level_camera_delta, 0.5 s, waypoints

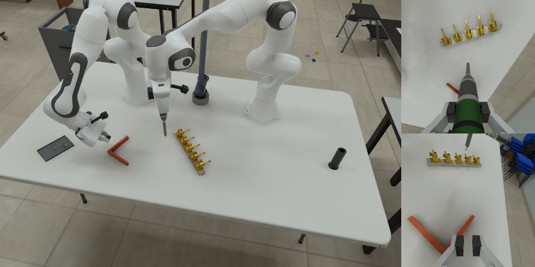R -404 944 876, 80 58 -15, 5 -32 -95, 12. L -143 756 895, 0 100 0, 19 0 -98, 31. Camera 1075, 1 72 70, 100 -2 0

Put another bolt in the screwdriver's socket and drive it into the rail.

R375523513480469550500 L573563546500500499469
